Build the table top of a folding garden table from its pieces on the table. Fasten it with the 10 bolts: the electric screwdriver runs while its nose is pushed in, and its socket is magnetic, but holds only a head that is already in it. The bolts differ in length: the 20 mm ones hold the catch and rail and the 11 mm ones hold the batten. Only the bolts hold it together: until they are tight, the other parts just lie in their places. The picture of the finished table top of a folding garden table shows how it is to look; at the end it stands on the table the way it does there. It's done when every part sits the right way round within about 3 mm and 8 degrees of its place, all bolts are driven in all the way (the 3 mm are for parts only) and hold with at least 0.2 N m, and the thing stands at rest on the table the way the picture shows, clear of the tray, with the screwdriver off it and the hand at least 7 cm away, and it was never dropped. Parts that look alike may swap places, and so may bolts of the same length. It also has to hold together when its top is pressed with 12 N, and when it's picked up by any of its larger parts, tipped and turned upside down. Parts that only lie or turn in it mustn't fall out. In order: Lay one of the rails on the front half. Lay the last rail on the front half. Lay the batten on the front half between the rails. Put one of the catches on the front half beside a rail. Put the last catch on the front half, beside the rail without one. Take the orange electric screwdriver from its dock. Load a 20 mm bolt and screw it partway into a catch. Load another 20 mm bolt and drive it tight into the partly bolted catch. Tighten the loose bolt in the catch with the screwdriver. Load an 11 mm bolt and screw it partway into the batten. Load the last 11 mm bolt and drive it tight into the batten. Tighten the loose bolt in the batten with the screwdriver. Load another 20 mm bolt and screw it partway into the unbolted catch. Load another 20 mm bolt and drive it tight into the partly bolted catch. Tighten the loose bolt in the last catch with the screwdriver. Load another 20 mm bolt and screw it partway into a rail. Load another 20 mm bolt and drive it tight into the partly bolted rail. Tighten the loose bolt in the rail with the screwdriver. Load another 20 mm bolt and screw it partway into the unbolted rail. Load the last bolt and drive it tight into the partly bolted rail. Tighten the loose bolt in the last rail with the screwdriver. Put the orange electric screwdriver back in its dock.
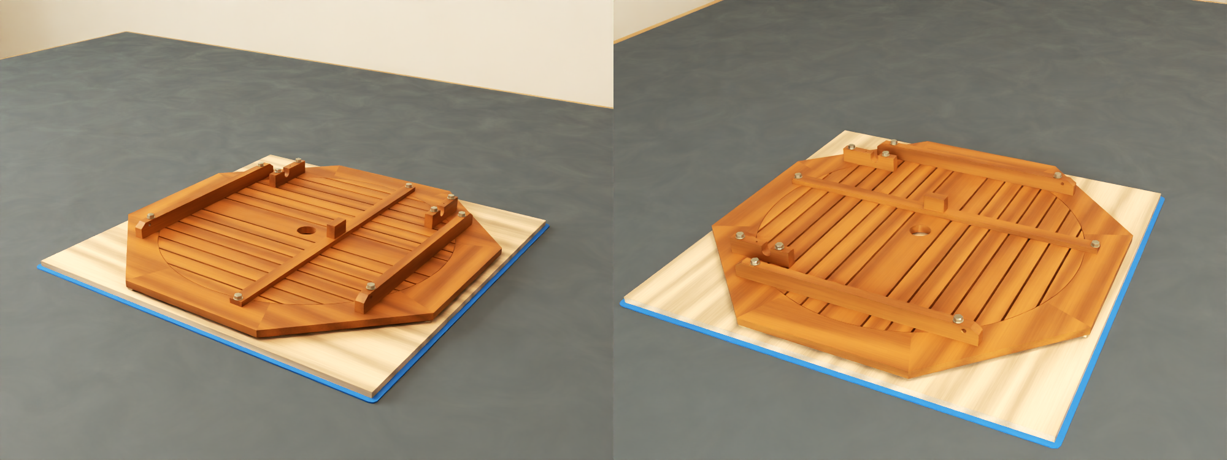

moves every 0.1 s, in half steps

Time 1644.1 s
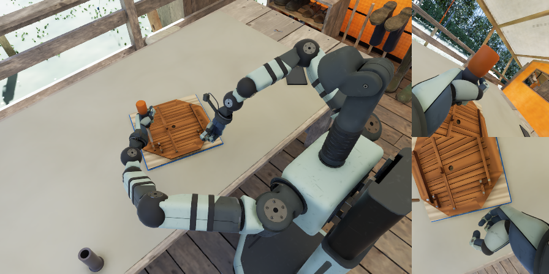C551 R483722424429541443518589542006t514526590i515552592m506536562r492534555e573652458 L444697440577495564564500423000t530447586i517469558m505470557r492471552e457677335

hold
Lm499491491r499491493
hold
hold
hold
Li501492490
hold
hold
hold
Lm501491491
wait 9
Lm500490491
hold
hold
hold
hold
hold
Lm499490492
hold
Lr500490494
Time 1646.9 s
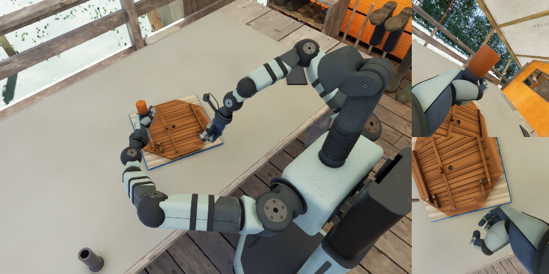C551 R483722423429541443518589542006t514526590i515552592m506536562r492534555e573652458 L444696440577495564564500423000t530447586i517469558m504470557r492472551e457677335

hold
Lm500491491
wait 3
Lr499491493
Lm501491491
hold
hold
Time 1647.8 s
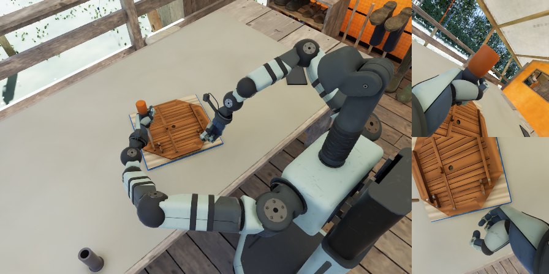C551 R483722424429541443518589542006t514526590i515552592m506536562r492534555e573652458 L444696440577495564564500423000t530447586i517469558m505470557r492471551e457677335

hold
hold
hold
Li500492489
hold
hold
Lm500491491
hold
Li501492489
hold
hold
hold
Li502492490
Lm499491491
hold
hold
hold
hold
Lm500491491
hold
hold
hold
Lm501491491
hold
hold
hold
hold
Li501492489
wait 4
R504498501t500502500i500498500
R509498505502500500500i500498499 Lm499491491
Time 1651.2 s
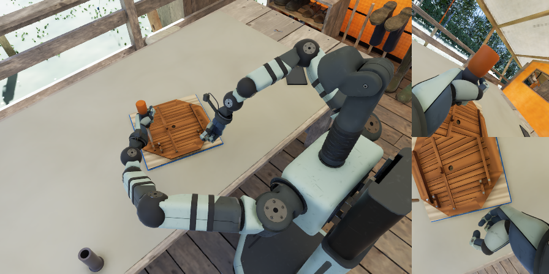C551 R483722424429541443518589542005t514526590i515552592m506536562r492534555e573652458 L444696440577495564564500423000t530447586i517469558m505470557r492472551e457677335

R518500514504498499500m500500499r500500498
R530500530507496495500t500502499m500500498
R543502544511494493500r500500498
R555504558513494492500m500500498 Li501492490
